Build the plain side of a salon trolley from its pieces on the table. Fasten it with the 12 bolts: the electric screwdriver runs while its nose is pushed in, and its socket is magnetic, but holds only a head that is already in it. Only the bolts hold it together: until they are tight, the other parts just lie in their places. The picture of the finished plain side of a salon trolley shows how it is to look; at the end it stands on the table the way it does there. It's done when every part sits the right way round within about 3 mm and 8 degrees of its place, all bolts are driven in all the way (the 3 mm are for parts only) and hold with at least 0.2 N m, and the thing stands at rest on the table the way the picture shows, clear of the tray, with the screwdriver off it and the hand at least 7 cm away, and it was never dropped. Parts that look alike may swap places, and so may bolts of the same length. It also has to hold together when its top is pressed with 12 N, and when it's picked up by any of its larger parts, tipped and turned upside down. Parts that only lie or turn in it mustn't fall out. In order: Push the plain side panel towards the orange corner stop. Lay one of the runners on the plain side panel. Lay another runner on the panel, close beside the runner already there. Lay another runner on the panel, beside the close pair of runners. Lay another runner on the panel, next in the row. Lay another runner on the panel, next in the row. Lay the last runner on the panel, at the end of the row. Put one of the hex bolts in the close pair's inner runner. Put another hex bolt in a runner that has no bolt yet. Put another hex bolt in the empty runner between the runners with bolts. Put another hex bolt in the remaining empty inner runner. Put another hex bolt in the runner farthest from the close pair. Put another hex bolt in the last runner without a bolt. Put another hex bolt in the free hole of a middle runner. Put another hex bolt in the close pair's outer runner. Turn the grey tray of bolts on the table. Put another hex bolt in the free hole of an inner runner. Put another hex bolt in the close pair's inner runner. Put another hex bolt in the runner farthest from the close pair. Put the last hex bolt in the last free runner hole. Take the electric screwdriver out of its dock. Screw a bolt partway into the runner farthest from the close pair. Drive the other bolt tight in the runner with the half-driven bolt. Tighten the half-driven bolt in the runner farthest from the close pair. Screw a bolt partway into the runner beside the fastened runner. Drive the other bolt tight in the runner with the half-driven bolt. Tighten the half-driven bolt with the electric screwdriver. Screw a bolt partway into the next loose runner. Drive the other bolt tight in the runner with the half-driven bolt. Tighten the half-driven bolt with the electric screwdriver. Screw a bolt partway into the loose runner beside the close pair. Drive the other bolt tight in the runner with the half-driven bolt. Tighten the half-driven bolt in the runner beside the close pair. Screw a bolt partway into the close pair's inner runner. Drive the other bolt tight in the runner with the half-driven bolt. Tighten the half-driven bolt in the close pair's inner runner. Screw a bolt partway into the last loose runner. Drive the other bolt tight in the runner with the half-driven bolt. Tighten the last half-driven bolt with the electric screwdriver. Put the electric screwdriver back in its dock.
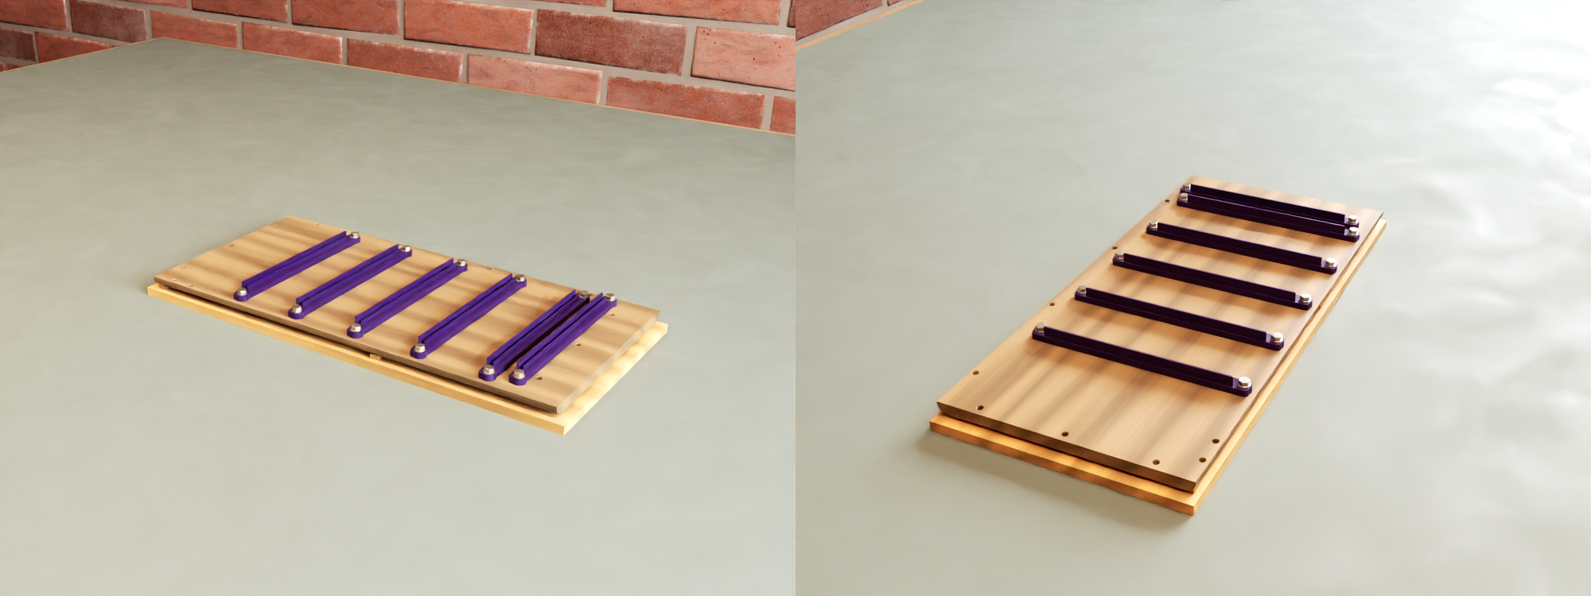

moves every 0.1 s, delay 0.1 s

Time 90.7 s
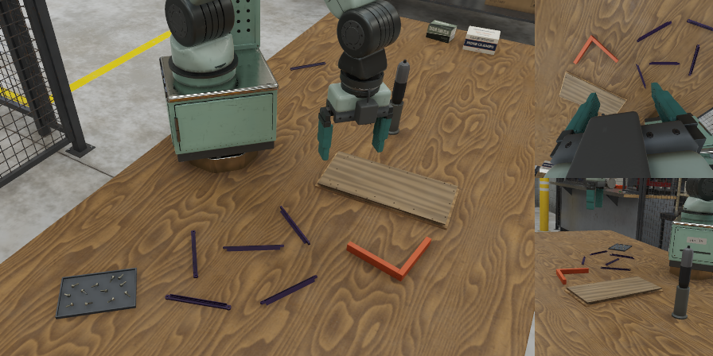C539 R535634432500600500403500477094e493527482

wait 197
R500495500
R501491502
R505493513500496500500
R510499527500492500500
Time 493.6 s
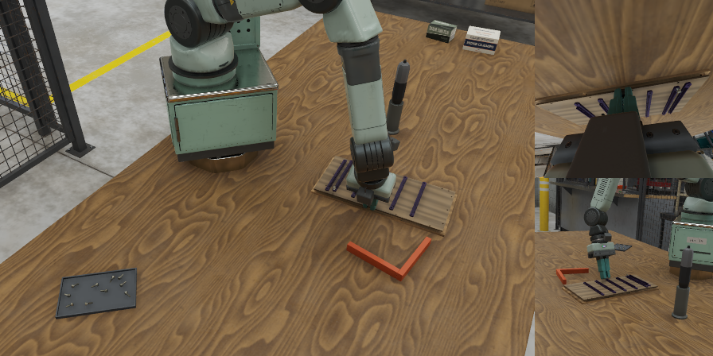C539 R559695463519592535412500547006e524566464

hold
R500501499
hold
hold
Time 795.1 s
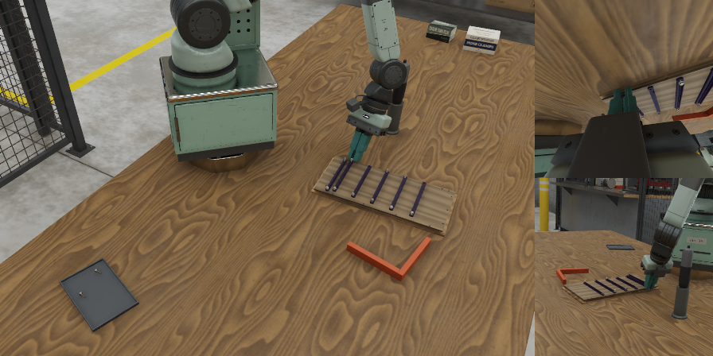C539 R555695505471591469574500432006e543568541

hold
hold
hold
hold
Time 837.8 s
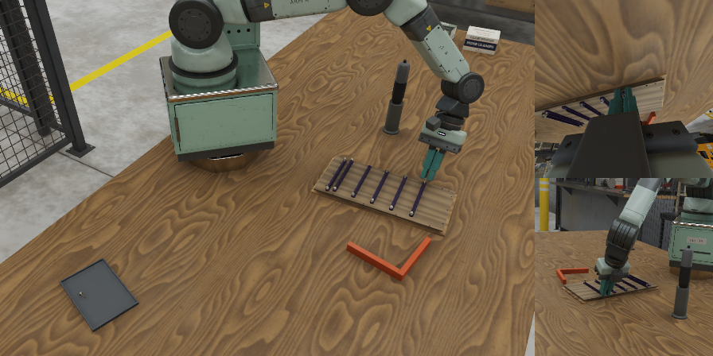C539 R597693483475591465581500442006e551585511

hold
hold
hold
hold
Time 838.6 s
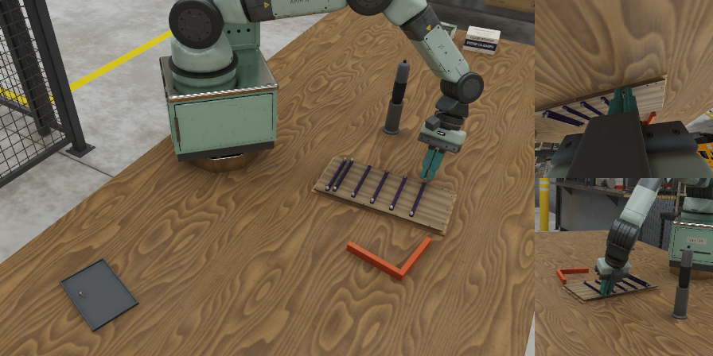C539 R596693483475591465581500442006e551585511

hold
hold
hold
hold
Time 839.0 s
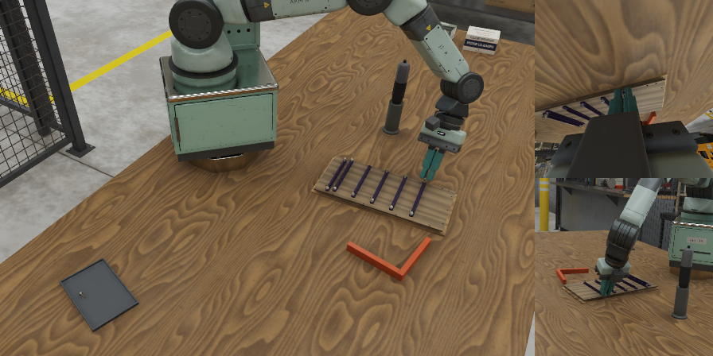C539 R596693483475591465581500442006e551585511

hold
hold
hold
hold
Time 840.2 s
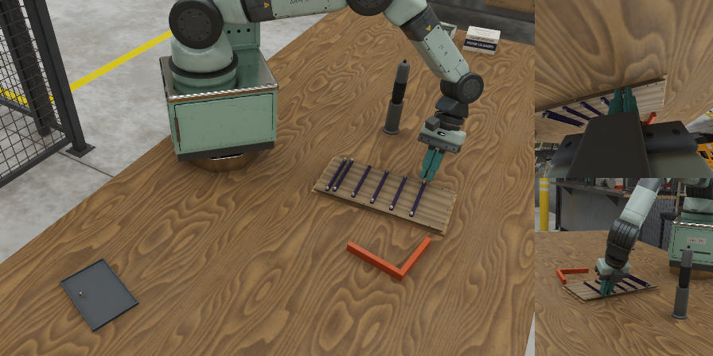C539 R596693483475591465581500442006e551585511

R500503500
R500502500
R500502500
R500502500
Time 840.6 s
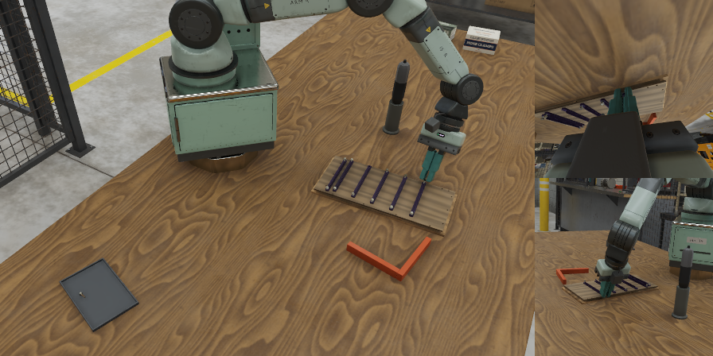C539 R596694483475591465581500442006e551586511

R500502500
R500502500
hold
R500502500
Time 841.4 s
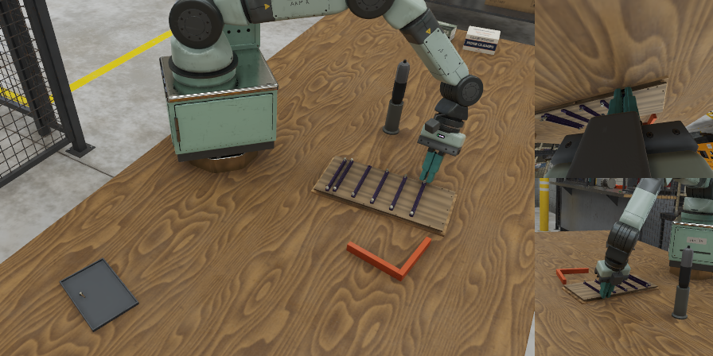C539 R597695483475590465581500442006e551587511

hold
hold
hold
Re499500491
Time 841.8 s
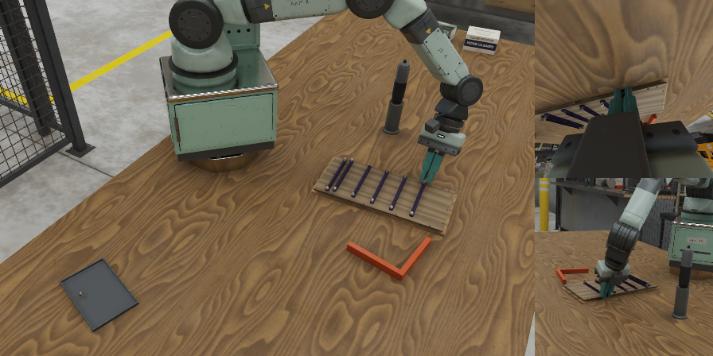C539 R597695483475590465581500442006e551587511

hold
hold
hold
hold
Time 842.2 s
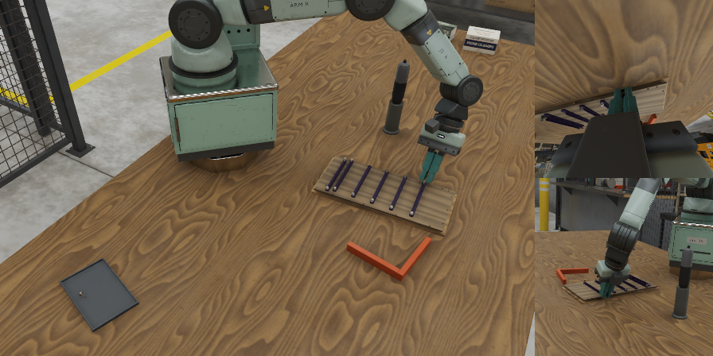C539 R597695483475590465581500442006e551587509

R500500500
R500500500500500500515
R500500500500500500506
hold
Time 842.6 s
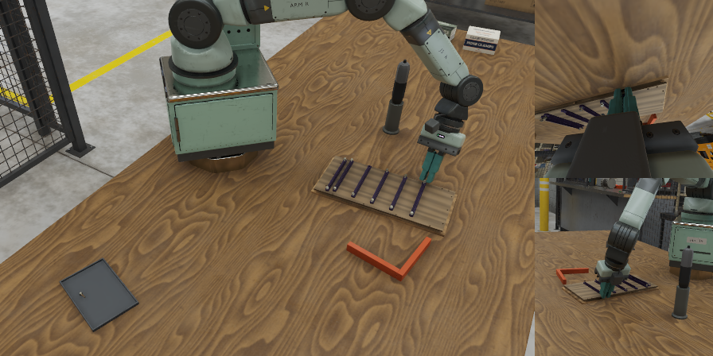C539 R597695483475591465581500442006e551587509

hold
hold
hold
hold
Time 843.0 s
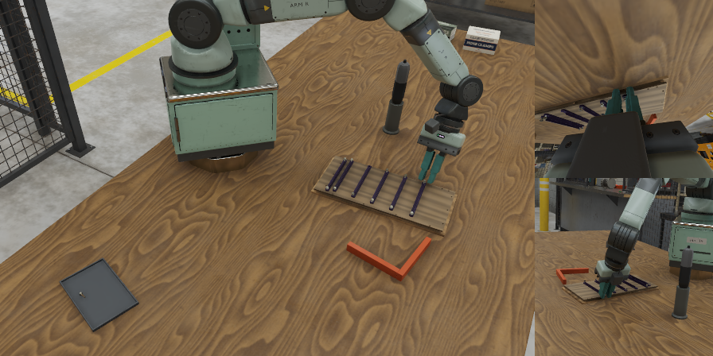C539 R597695483475591465581500442012e551587509

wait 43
R500496500
R499490499
R490488491501503502500
R478488481502506504500
R468491473502509505500
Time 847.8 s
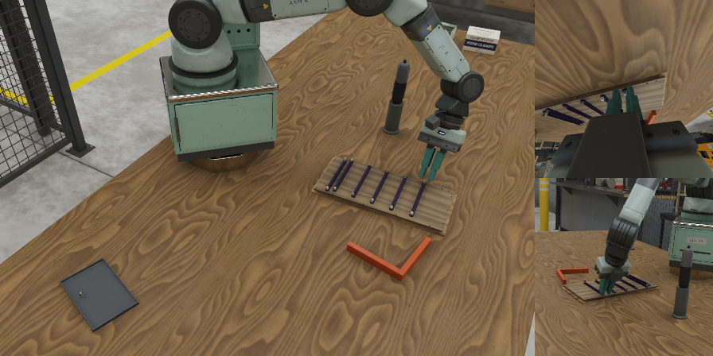C539 R595692482474590466580501441012e550584507

R462493470503512506500
R458494468504513506500
R458495469505513505500
R456496470505514504500
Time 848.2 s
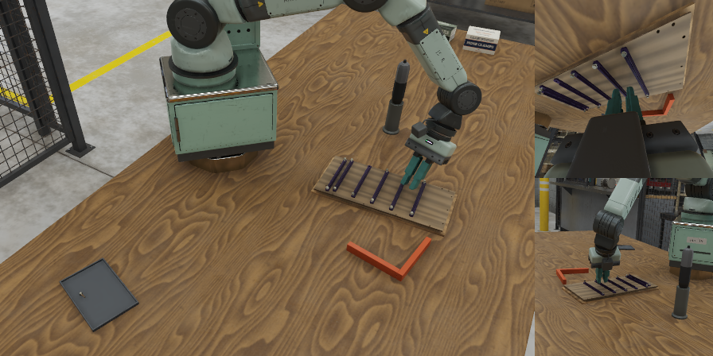C539 R579688470462589475570510429012e546577496

R456496472505513503500
R455497473506513503500
R455497473506513502500
R456497475506513501500
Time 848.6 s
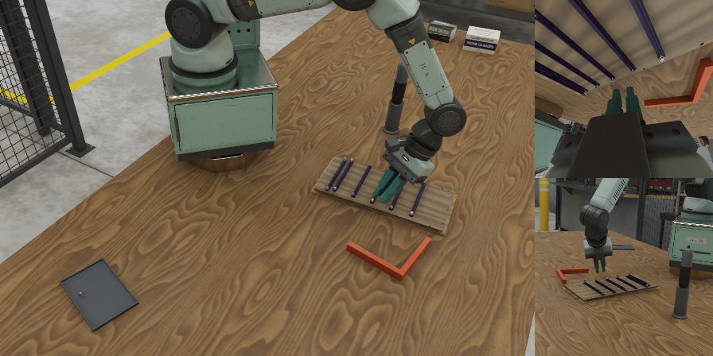C539 R560687457455589491553519418012e538572482

R455497475507514500500
R456498477507514498500
R454498477506515497500
R455498479506514496500
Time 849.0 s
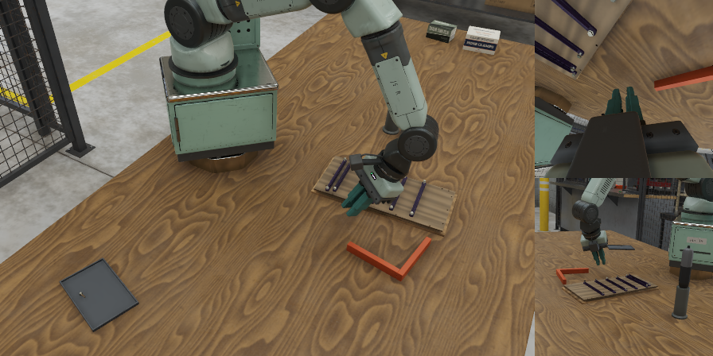C539 R540686447455589509536527411012e527567467

R454498478506514495500
R456499479505514494500
R455499479505515493500
R456499480504515491500
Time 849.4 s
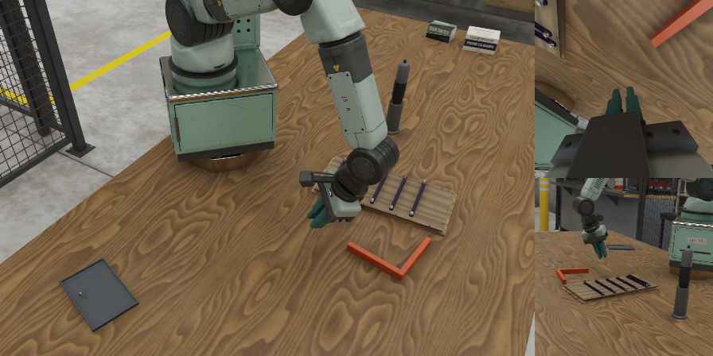C539 R518685437468591527516533407012e505562451

R455499480503515491500
R454499480501515491500
R455499480500515490500
R456499480499514490500
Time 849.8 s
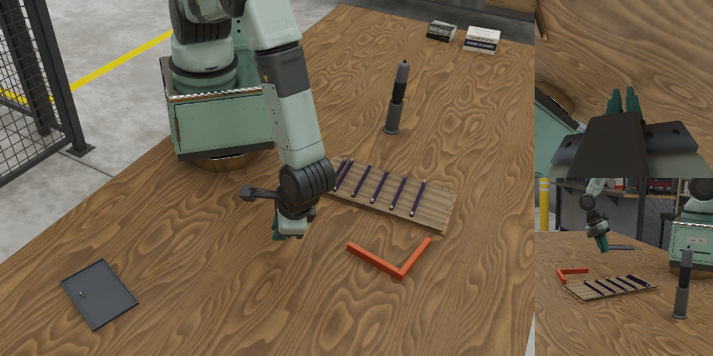C539 R501685429485593535502535406012e488560444

R455500480498514490500
R454500480497514490500
R453500481496514490500
R453500481495514491500
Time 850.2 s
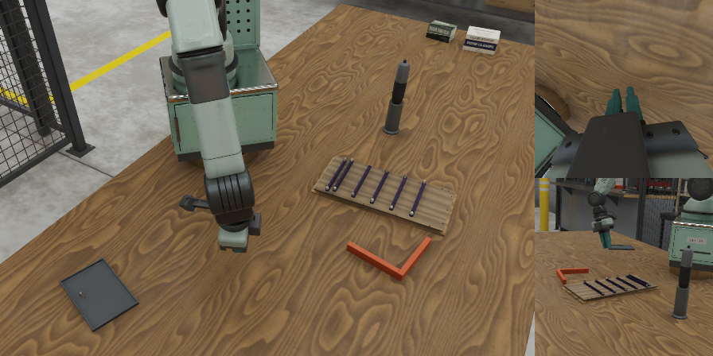C539 R482685421507594533487534407012e464559440

R452501482494514492500
R453501482493513492500
R452501483493512493500
R452501485492512494500
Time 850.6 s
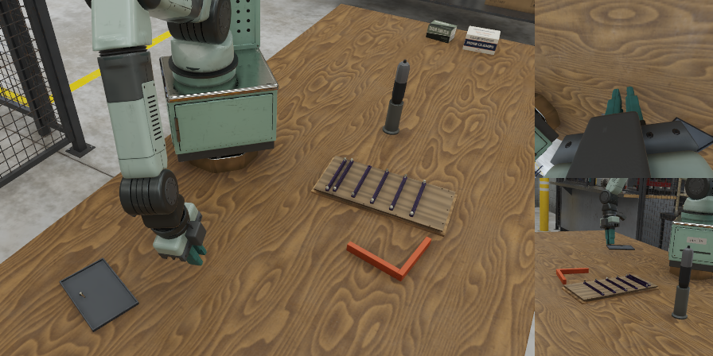C539 R461685413525595521472528408012e440560442

R450502485491513495500
R450502486491512496500
R448502487490512497500
R449502488490512498500
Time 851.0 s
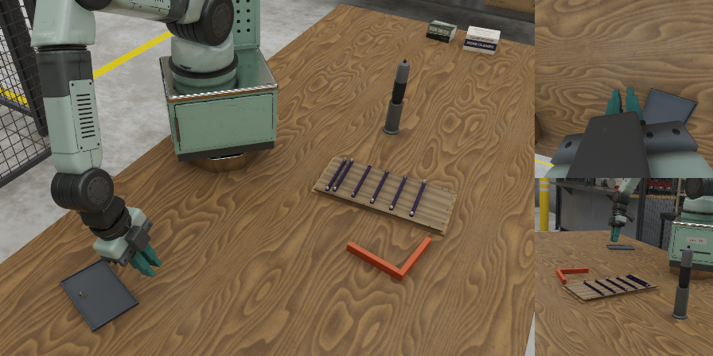C539 R437686406535594502456518412012e415563452

R448503490490512498500
R451504492490510499500
R458504494491507501500
R470504496493504502500
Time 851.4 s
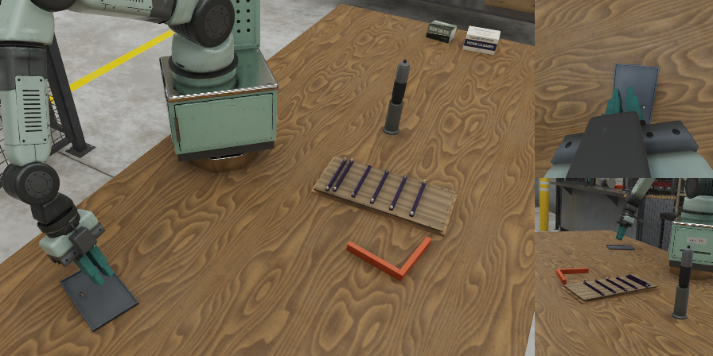C539 R417687403536592484444508418012e403567459

R481504498495502502500
R491503499
R496502500499500501500
hold
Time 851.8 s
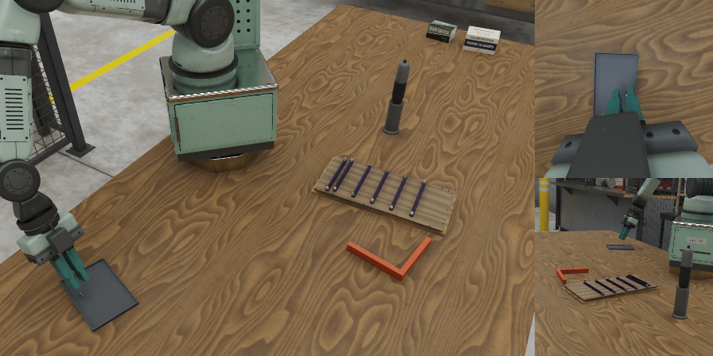C539 R408688402533591476440501420012e397569464

hold
Re490506509
hold
hold
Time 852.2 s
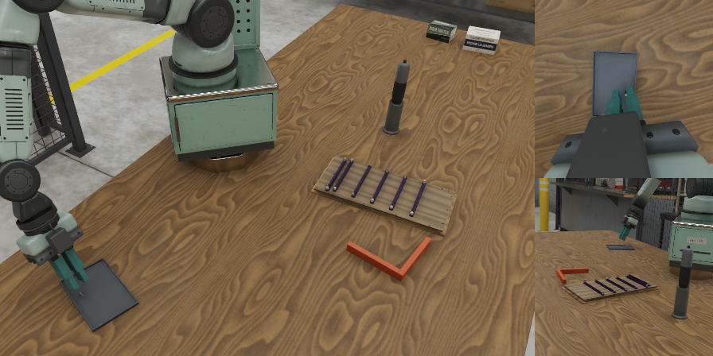C539 R408689402533591476441500419012e396570465

hold
hold
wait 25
R500500500499500498500
R500501500497500496500
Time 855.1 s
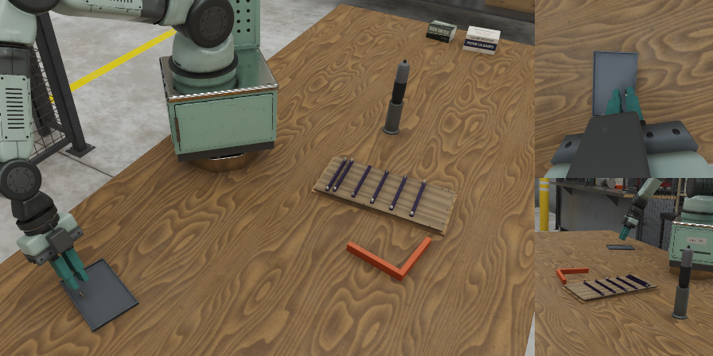C539 R408689402533591476441500420012e395571466

R500502500494501492500
R501502500492501489500
R500503500491500487500
R500503499489500486500
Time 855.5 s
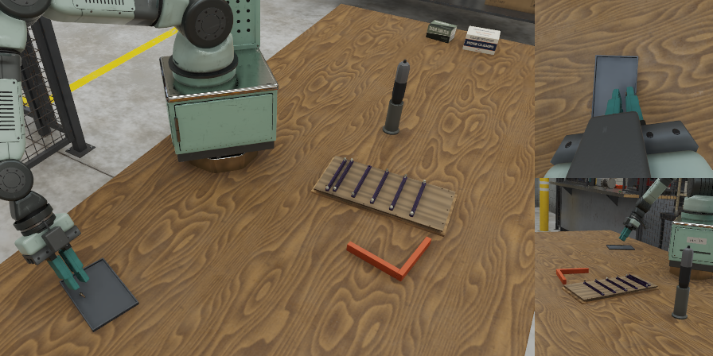C539 R408689402544584468440500420012e387577473

R499504500489501485500
R499505500489501486500
R500508500490500487500
R500510500492500489500
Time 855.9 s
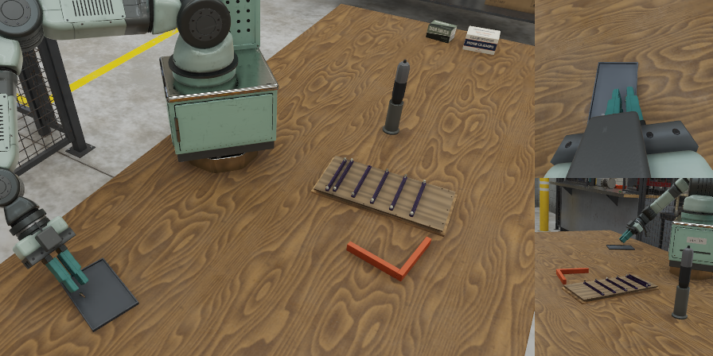C539 R408692401561565454440500420012e375599488

R500511500495501493500
R500510501
hold
R499502500500500500488
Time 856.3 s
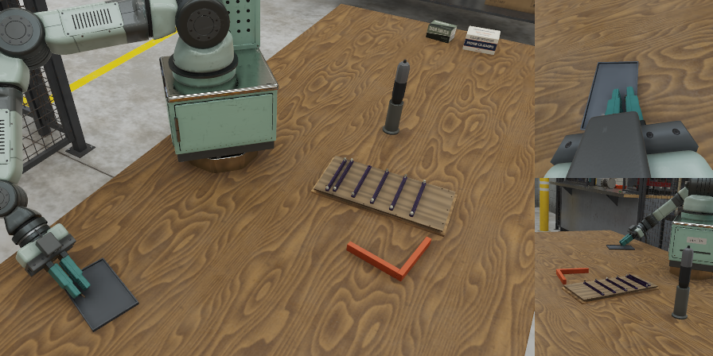C539 R408696402564559451439500421012e374607491

hold
hold
hold
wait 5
Re498506505
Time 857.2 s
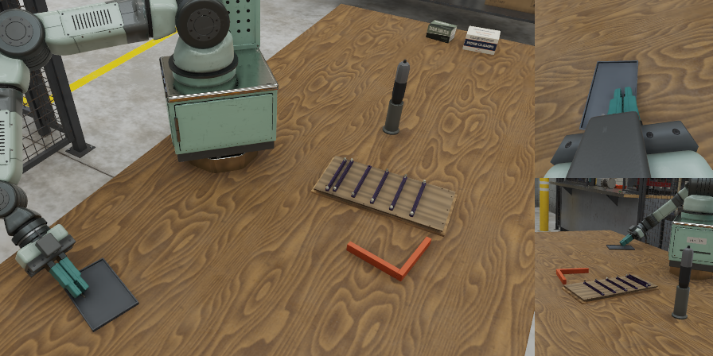C539 R408696402564559451439500421006e374607491

hold
hold
hold
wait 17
Re499503502
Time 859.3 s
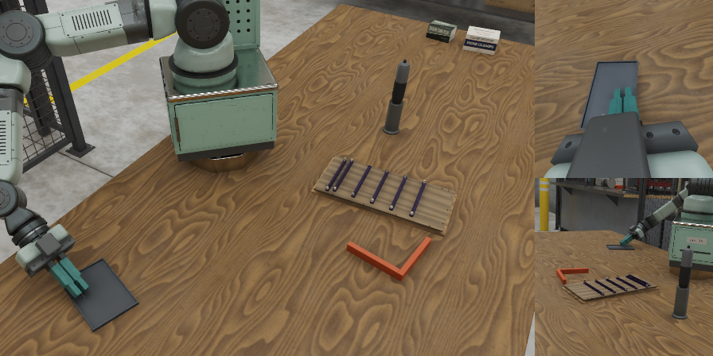C539 R408696402564559451439500421006e374608492

Re498511508
Re497518514
Re498521515
Re499523515
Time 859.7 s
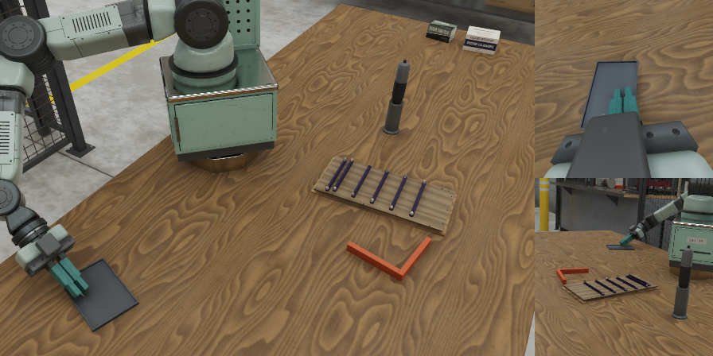C539 R408696402564559451439500421006e373612496

Re500525515
Re501526514
R501501500e503527514
Re505529513
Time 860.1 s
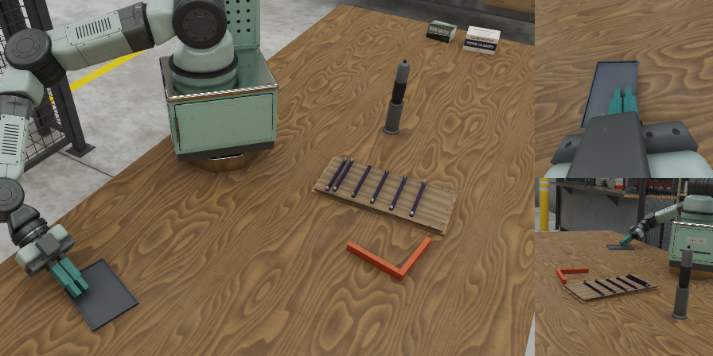C539 R408696402564559451439500421006e373623502

Re507530512
R500500500e508529510
R501496500
R503491500500499501500e500501503
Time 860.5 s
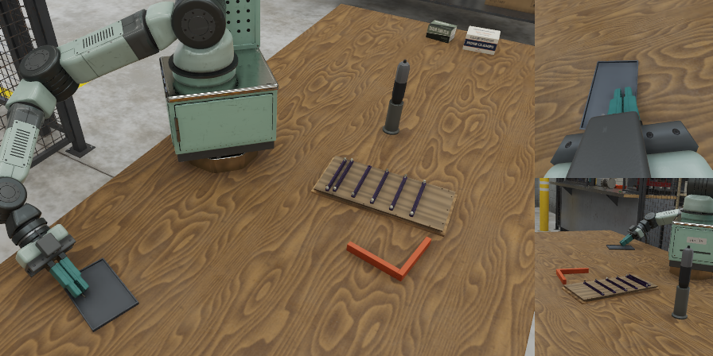C539 R408696402564559451439500421006e375635507

R510488499497497504500
R518490499495495508500
R524493500493493511500
R529494501492492513500
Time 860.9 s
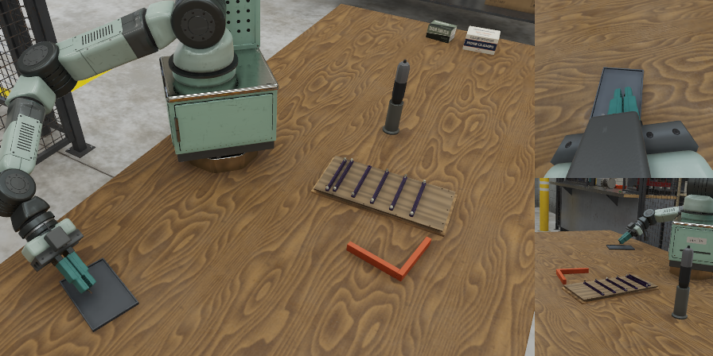C539 R413691401562562451444491418006e375633508

R531495502492491514500
R533495502493491514500
R533496502493491514500e497470482
R535497503493490515500
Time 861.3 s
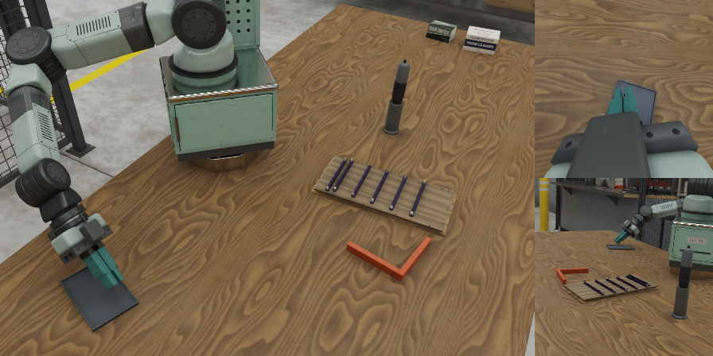C539 R427689402554569452459471413006e372623504

R535497504493490515500e503460470
R535497505494490514500
R536498507494489514500
R537499508494488514500
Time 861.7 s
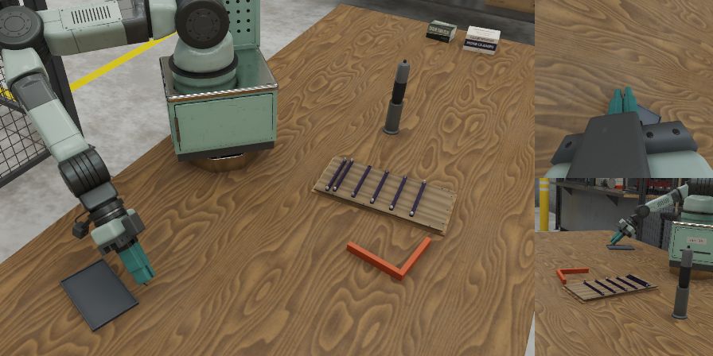C539 R442688404546575452481456412006e374607492

R536499508494489514500
R535498507495489514500
R534497508495489514500
R535498511495489515500
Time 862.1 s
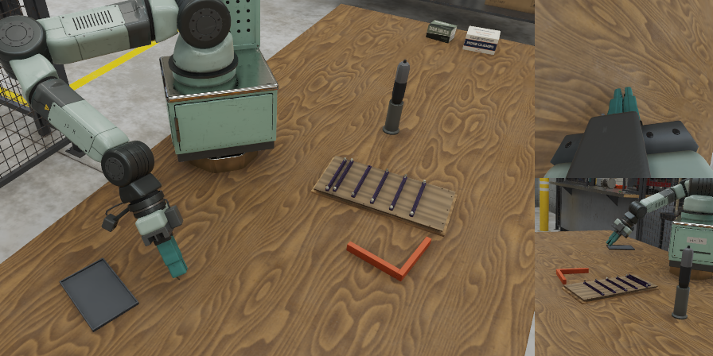C539 R459687408536581453509447416006e378608480

R535498512495489514500
R536498513496488514500
R535498514497488514500e525498462
R534499515497488514500
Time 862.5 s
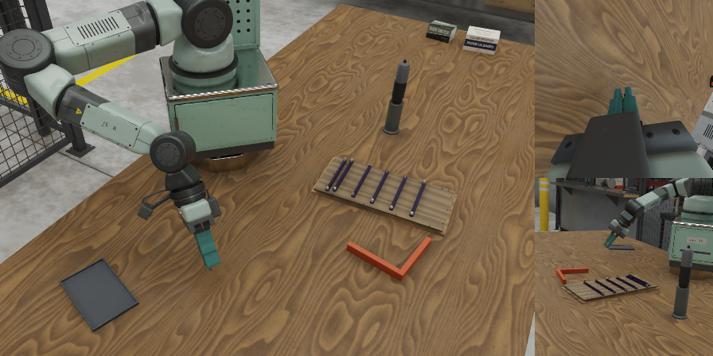C539 R474686413527584454535447423006e387609466

R535499516497487514500
R535499517498487515500e540493458
R534499518499488514500
R535499520499488514500
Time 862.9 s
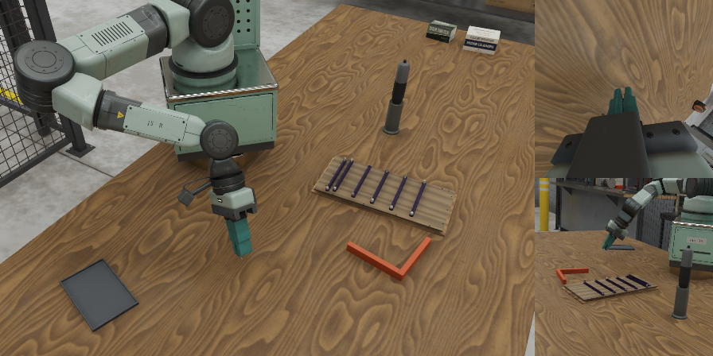C539 R490686420517588455559454433006e403606449

R535500521499487514500e553493464
R535500522499487514500
R535500523500487514500
R536500524500487514500e564497476
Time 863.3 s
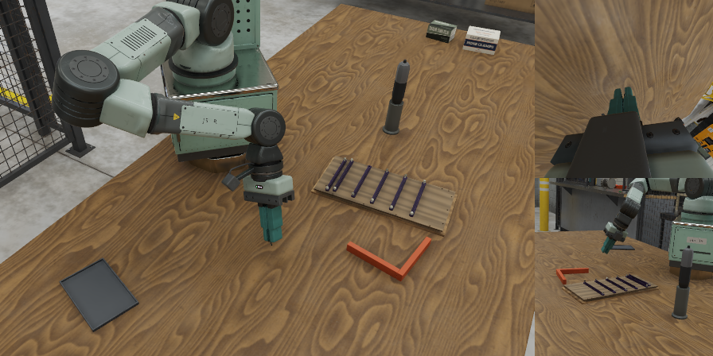C539 R503686428508589456577466446006e421604437

R535500526500487513500
R536501530501487513500e567500487
R536500532501488513500
R538500535502488513500e570503498
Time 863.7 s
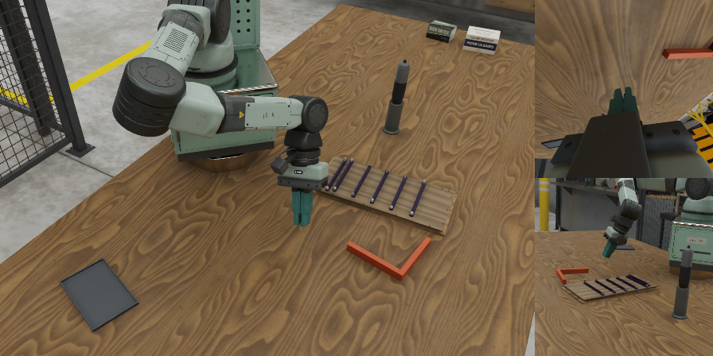C539 R519686440499590457591483462006e449602428

R537500535502489511500
R536501537502490509500e563507508
R535502539501494506500
R534502540e555514515
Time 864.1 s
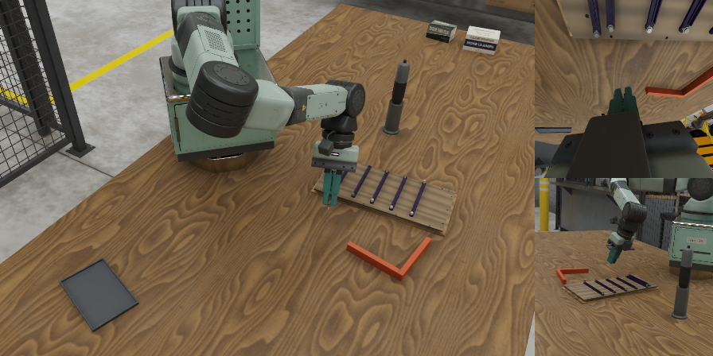C539 R535686455491591459597499476006e478604429

R533502541500499500500
R531503542
R530503544
R528503545
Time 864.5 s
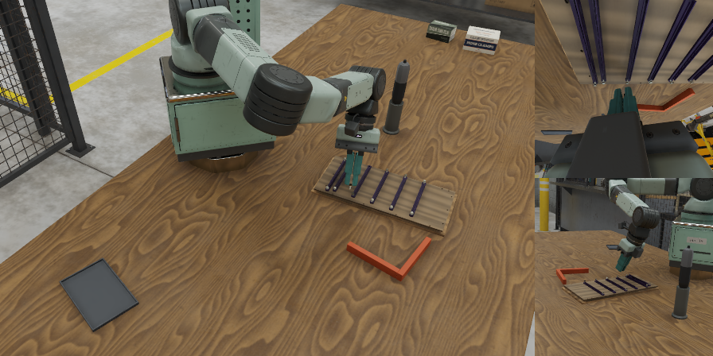C539 R551687476491590458597500478006e507610440

R527504545
R526505544e542502533
R521506541e540491535
R517506536
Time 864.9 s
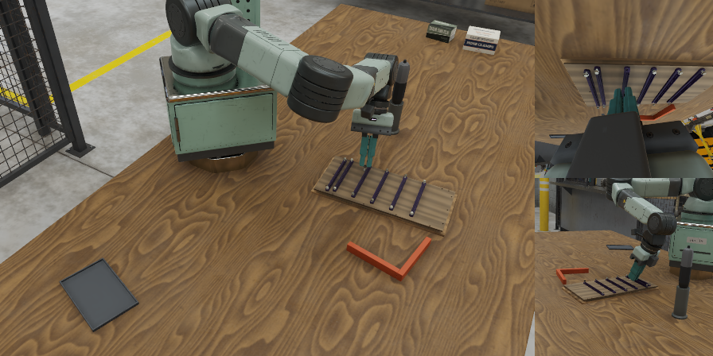C539 R562689495491590458597500478006e526610454

R512505525
R506506515
R503504506
hold
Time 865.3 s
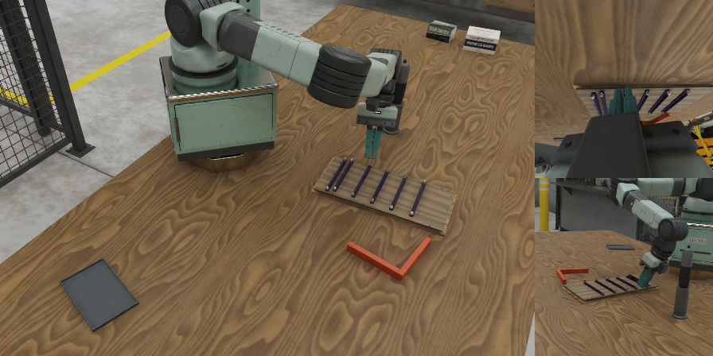C539 R565691502491591459597500478006e531610460

R500500500
hold
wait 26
R500500499
R500501497
